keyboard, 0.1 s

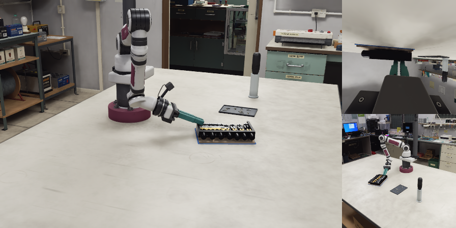R 110 489 1325, 92 37 11, -11 -2 99, 6. Camera 532, 0 33 94, 100 -1 0

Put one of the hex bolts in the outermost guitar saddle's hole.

> z15
